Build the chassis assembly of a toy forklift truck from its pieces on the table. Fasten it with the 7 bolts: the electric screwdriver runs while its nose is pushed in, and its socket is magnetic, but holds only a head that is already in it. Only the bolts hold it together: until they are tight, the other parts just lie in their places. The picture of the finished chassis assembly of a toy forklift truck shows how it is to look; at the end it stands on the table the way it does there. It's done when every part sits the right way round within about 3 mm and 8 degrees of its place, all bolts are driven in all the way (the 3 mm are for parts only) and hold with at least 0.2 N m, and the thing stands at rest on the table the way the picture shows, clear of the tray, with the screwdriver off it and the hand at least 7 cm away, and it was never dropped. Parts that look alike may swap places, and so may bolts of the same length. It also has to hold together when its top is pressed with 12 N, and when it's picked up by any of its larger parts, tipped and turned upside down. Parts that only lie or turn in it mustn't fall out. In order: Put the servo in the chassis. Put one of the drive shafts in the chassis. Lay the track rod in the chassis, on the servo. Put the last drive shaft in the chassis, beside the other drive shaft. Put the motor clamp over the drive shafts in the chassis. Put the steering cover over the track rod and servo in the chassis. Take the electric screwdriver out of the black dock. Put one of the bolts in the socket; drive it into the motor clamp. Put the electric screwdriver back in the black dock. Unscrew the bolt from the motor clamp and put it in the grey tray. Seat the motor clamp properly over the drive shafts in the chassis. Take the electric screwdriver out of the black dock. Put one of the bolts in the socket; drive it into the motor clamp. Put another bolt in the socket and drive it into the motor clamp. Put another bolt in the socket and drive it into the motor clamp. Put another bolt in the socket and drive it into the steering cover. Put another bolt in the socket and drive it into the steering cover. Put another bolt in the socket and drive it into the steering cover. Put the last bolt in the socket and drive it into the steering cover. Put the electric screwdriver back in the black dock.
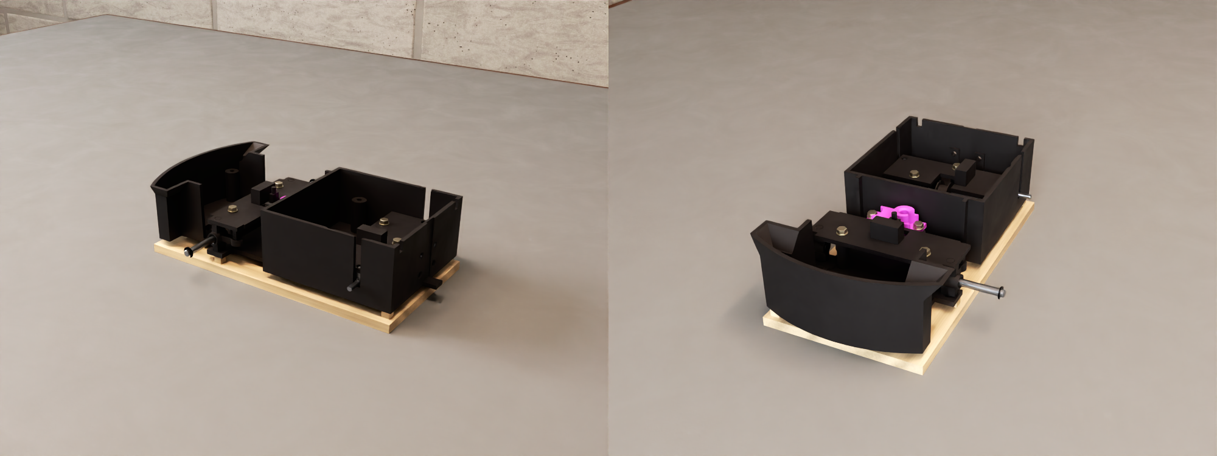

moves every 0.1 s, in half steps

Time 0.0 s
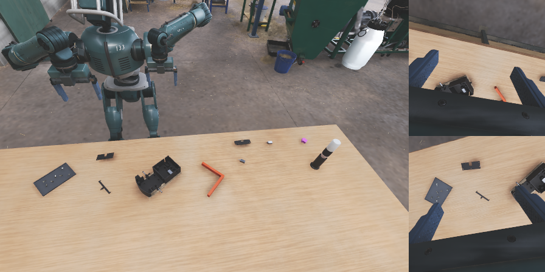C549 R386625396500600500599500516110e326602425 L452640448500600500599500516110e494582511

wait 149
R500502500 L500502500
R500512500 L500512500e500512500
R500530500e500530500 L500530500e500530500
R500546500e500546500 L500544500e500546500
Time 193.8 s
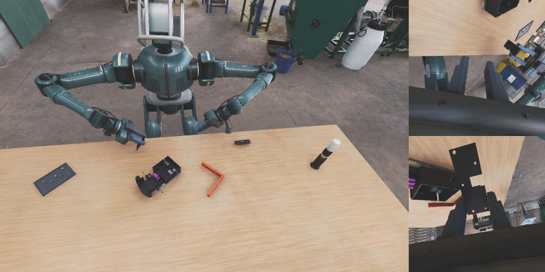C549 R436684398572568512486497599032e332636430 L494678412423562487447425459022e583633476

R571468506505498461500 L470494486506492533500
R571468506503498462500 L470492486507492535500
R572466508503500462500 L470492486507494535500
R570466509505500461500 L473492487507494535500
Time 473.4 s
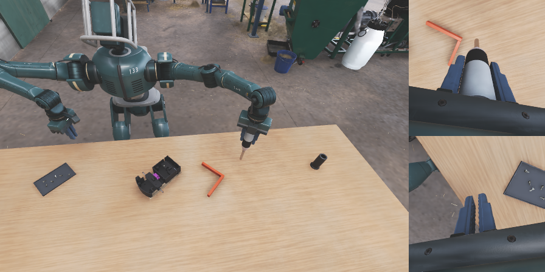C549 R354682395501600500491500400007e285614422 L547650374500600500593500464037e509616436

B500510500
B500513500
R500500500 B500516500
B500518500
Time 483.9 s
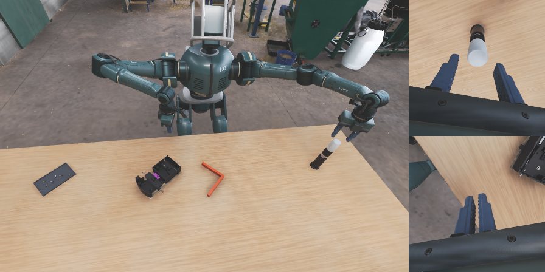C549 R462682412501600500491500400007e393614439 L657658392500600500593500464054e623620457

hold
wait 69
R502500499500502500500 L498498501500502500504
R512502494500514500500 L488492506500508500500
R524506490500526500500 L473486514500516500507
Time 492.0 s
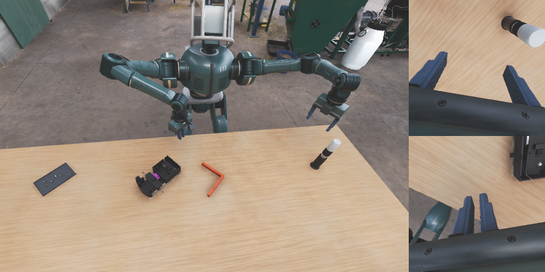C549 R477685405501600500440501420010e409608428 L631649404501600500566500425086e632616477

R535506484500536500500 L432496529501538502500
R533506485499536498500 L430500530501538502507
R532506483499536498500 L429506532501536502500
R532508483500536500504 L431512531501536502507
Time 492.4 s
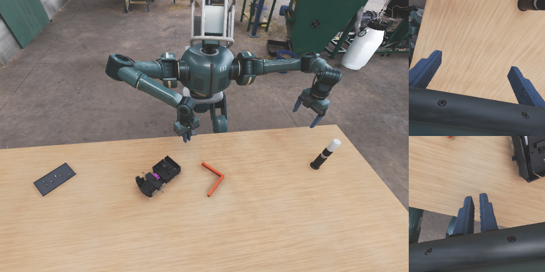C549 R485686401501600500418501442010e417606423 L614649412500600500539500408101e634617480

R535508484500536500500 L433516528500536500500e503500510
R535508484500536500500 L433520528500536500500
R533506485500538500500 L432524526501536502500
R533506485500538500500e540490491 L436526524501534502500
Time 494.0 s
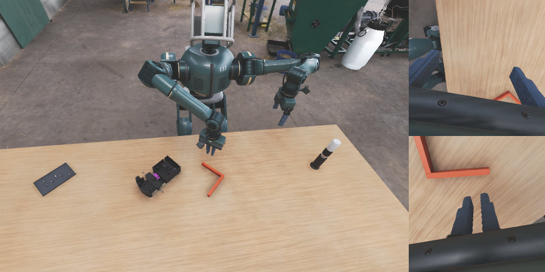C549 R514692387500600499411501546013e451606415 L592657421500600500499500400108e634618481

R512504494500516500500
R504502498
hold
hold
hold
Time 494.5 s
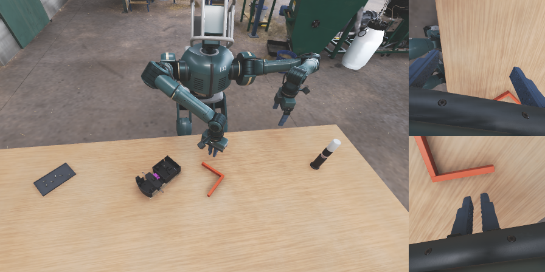C549 R516692386500600499415501553013e453606415 L592657421500600500499500400108e634618481

hold
B500497500
B500492500
B500486500
B500482500
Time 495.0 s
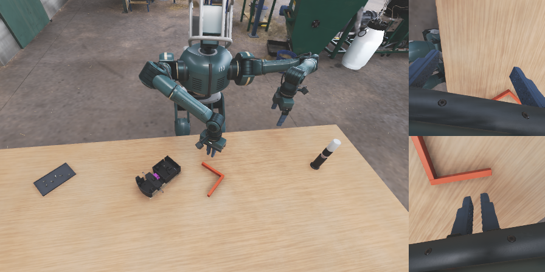C549 R513692386500600499415501552013e450606414 L589657421500600500499500400108e631618480

B500478500
B500474500
B500470500
B500467500
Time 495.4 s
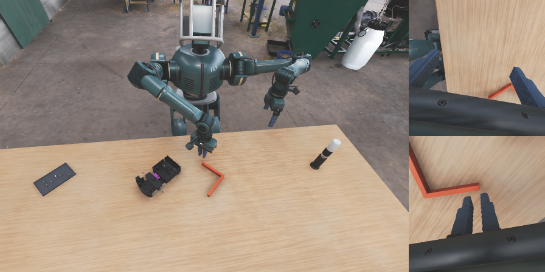C549 R502692384500600499415501552013e439606412 L578657419500600500499500400108e621618479

B500465500
B500464500
B500464500
B500463500
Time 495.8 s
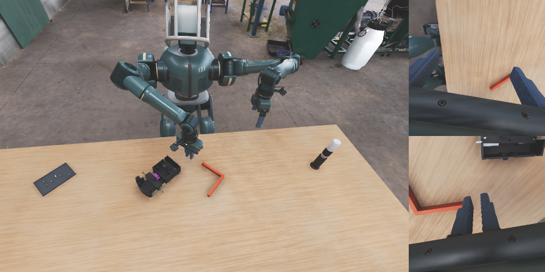C549 R486692381500600499415501552013e424606410 L562657417500600500499500400108e605618476

B500463500
B500465500
B500467500
B500470500
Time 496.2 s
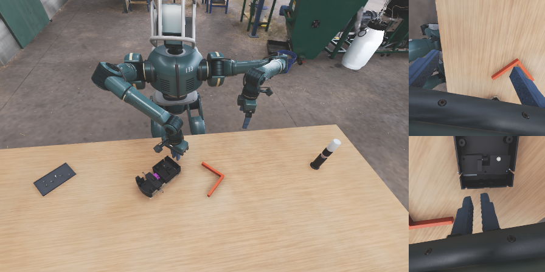C549 R473692379500600499415501552013e408606407 L549657414500600500499500400108e590618474

B501473500
B501476500
B500481500
B499485500
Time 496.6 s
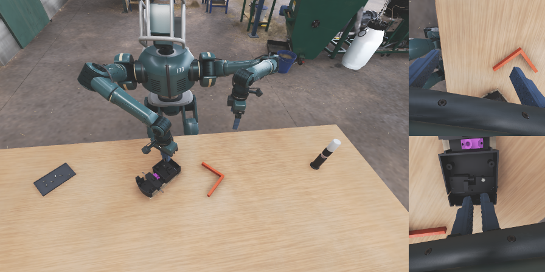C549 R462693377500600499415501552013e398606406 L538657412500600500499500400108e580618472

B500490500
B500495500
hold
hold
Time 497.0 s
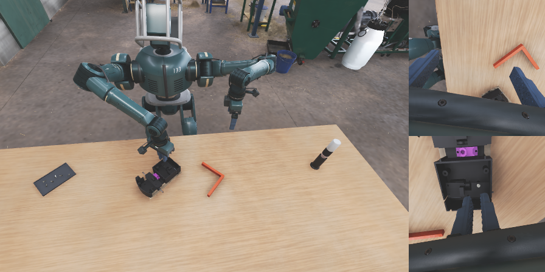C549 R458693376500600499415501552013e395606405 L534657412500600500499500400108e577618471

hold
R500500500
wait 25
L499502498
L498506492497504499500
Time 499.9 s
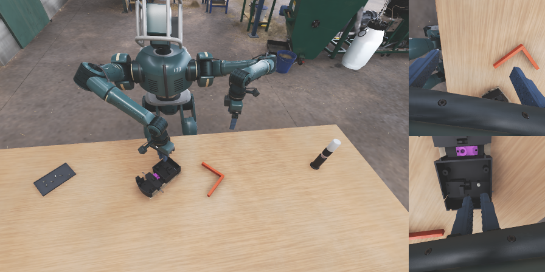C549 R458692377500600499415501552013e395606405 L534657412500600500499500400108e577618471

L494514485495512498500
L493524477490518498500
L488532468486524498500e502520486
L484538461483532498500
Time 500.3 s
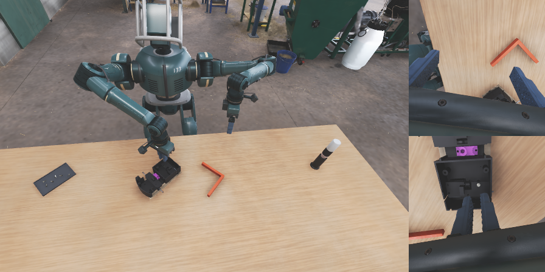C549 R458692377500600499415501552013e395606405 L532661407501600493486493401108e577620469

L479542455479538495500e502530478
L472546449477544494500
L463548447472550494500e501540479
L457548448469556493500e502548481
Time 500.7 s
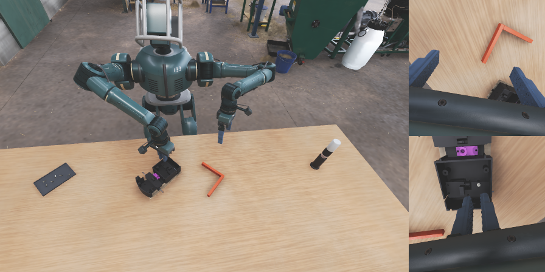C549 R458693377500600499415501552013e395606405 L526671396500597476455478413108e577627464

L449546450467560492500e502552481
L441540452463562494500e501550484
L434536455461564493500e501556488
Re500500500 L429530463457564491500e500558491
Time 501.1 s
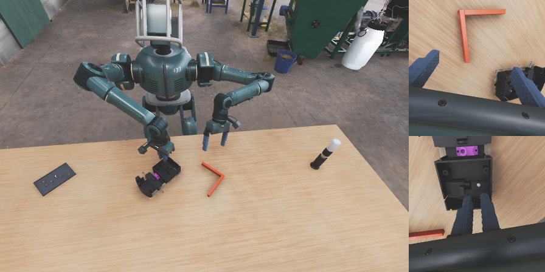C549 R458692377500600499415501552013e395607405 L514681386488588454421464451108e577638460

L425522473454564490500e500560496
Re501496497 L421512482452564491500e498558501
L423504490452560491500e498560505
L425494498451554492500e496554509
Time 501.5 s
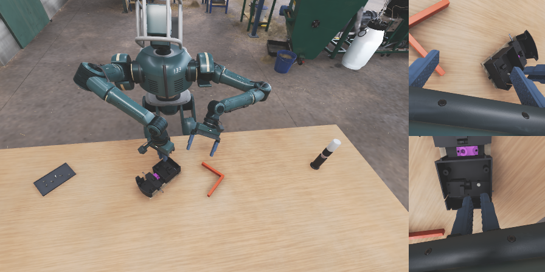C549 R458692377500600499415501553013e395606405 L498684382468570437407462505108e576650460

L430494509451548492500e497554513
L437486512451544492500e497550515
L444482518455540492500e497546515
L454480519460532492500
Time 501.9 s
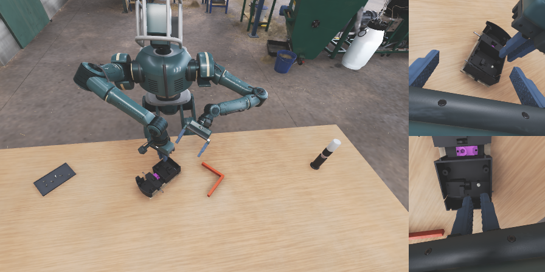C549 R458692377500600499415501552013e395606405 L485682384451551430413476543108e576661462

L461482520463526494500e497534515
L467484519469522496500
L477488516476516497500e496524513
L484490513482510496500
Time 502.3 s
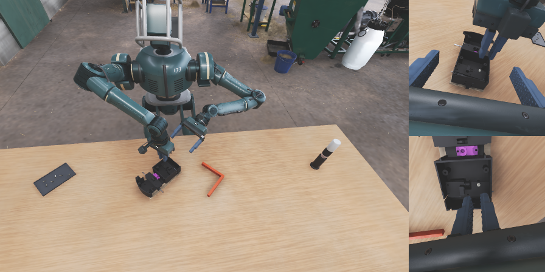C549 R458692377500600499415501552013e395606405 L477678388439534429423495564108e575667465

L490494507488506499500
L496496502
hold
L500500500500500500500
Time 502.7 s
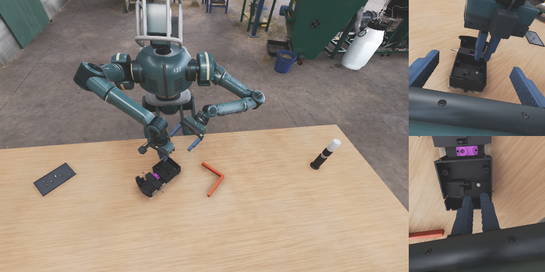C549 R458692377500600499415501552013e395606405 L476677389437531429425499566108e575668466

hold
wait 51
L499506498
L498520496
L495536491
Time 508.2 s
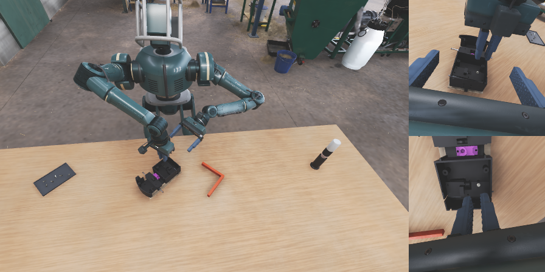C549 R458692377500600499415501552013e395606405 L476678389437531429425499566108e574670466

L492548488e486538503
L492554488e480552508
L490556489499500498500e473560514
L491556491e471558517
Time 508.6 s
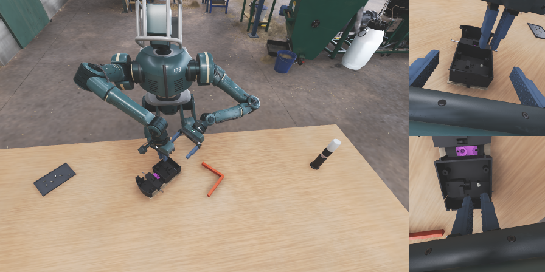C549 R458692377500600499415501552013e395606405 L474690386437531429425499566108e570680468

L492554488e472552515
L491552487e472546510
L485546485e469542505
L482536482e465540502
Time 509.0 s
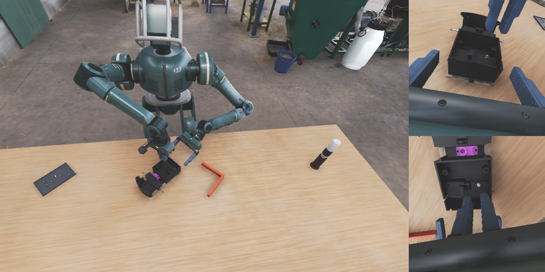C549 R458692377500600499415501552013e395606405 L471701384437531429425499566108e564690470

L481524481e465536498
L483516480e467530492
L484514481
L485510485e478518493
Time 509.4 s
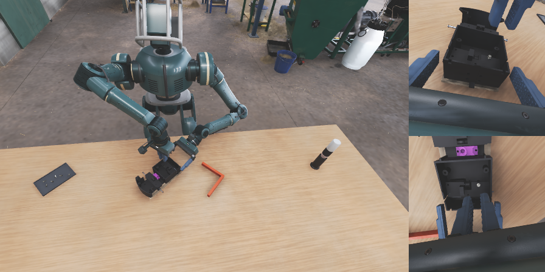C549 R458692377500600499415501552013e395606405 L468705380437531429425499566108e557696469

hold
L499502498
hold
hold
hold
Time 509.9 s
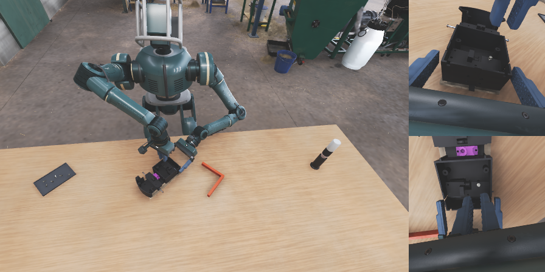C549 R458692377500600499415501552013e395606405 L466706378437531429425499566108e555698468

L500500500500500500460
L500500500500500500460
L500500500500500500460
L500500500500500500460
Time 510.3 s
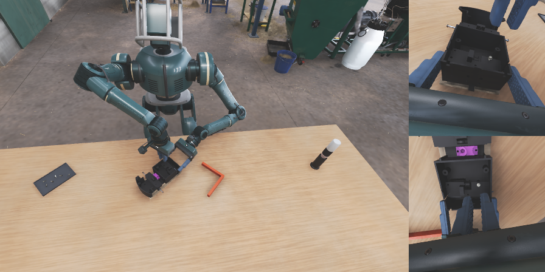C549 R458692377500600499415501552013e395606405 L466706378437531429425499566094e555698468

L500500500500500500490
L500500500500500500490
L500500500500500500490
hold
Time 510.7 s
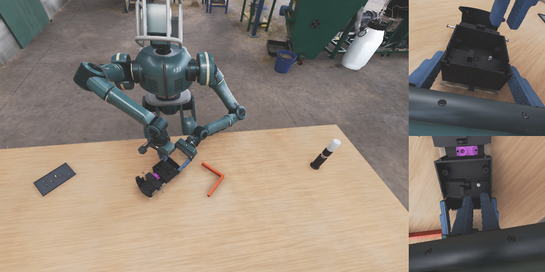C549 R458692377500600499415501552013e395606405 L466706378437531429425499566093e555698468

hold
hold
hold
hold
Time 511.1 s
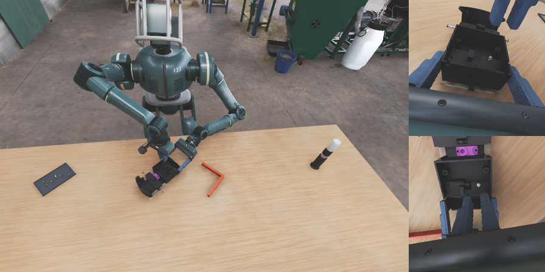C549 R458692377500600499415501552013e395606405 L466706378437531429425499566093e555698468

hold
hold
hold
hold
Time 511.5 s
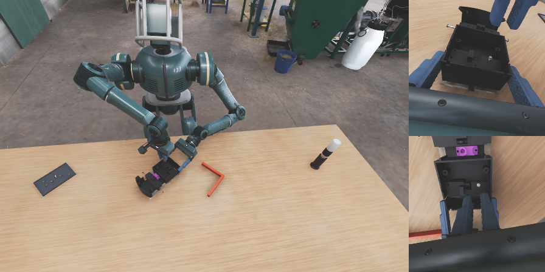C549 R458692377500600499415501552013e395606405 L466706378437531429425499566093e555698468

hold
hold
hold
hold
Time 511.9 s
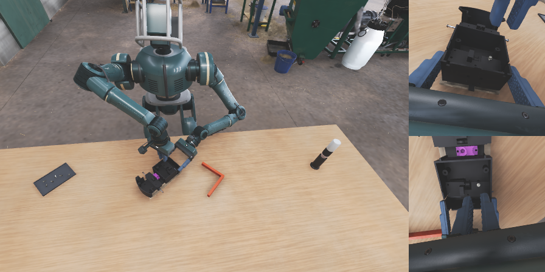C549 R458692377500600499415501552013e395606405 L466706378437531429425499566093e555698468

hold
hold
hold
hold
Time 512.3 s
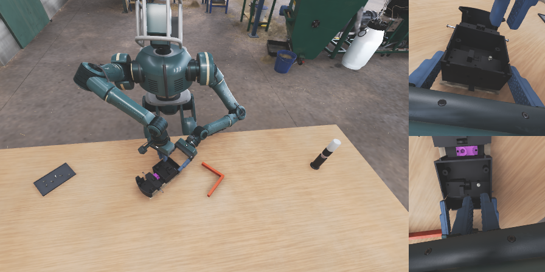C549 R458692377500600499415501552013e395606405 L466706378437531429425499566093e555698468

hold
hold
hold
hold
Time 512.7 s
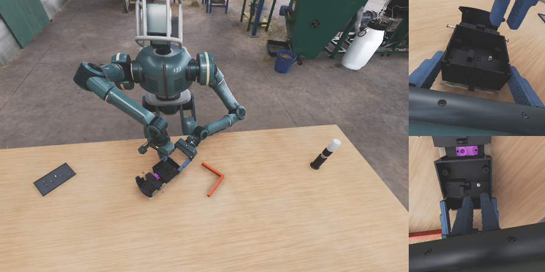C549 R458692377500600499415501552013e395606405 L466706378437531429425499566093e555698468

hold
hold
hold
hold
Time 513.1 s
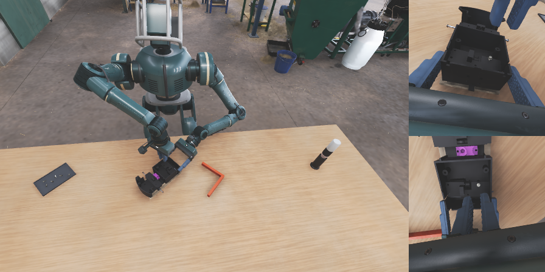C549 R458692377500600499415501552013e395606405 L466706378437531429425499566093e555698468

hold
hold
hold
hold
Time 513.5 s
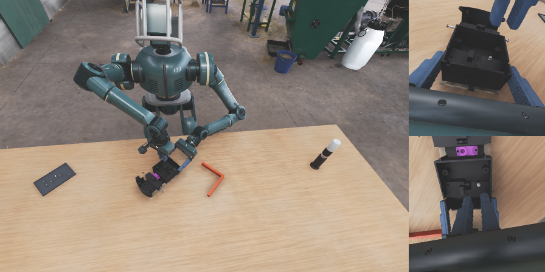C549 R458692377500600499415501552013e395606405 L466706378437531429425499566093e555698468

hold
hold
hold
hold
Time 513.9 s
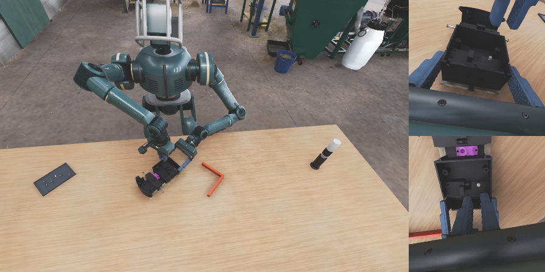C549 R458692377500600499415501552013e395606405 L466706378437531429425499566093e555698468

hold
hold
hold
hold
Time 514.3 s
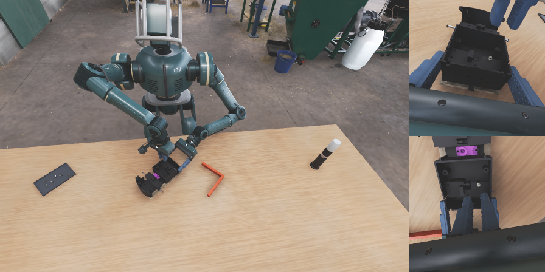C549 R458692377500600499415501552013e395606405 L466706378437531429425499566093e555698468

hold
hold
hold
hold
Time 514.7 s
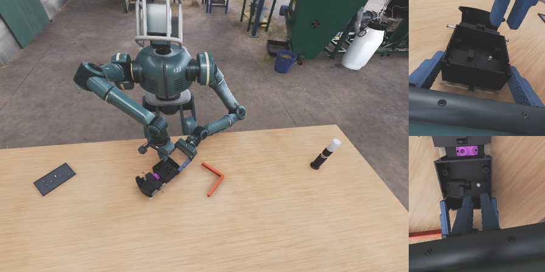C549 R458692377500600499415501552013e395606405 L466706378437531429425499566093e555698468

hold
hold
hold
hold
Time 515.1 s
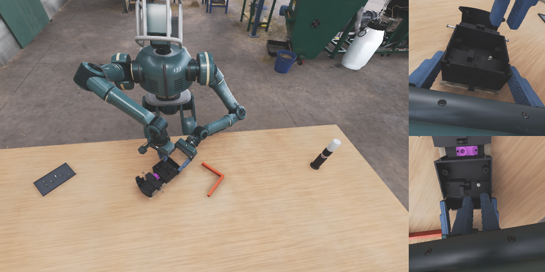C549 R458692377500600499415501552013e395606405 L466706378437531429425499566093e555698468

hold
hold
hold
hold
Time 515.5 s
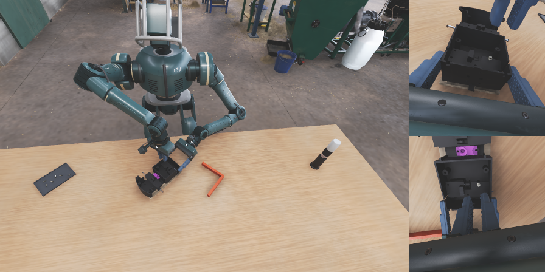C549 R458692377500600499415501552013e395606405 L466706378437531429425499566093e555698468

hold
hold
hold
hold
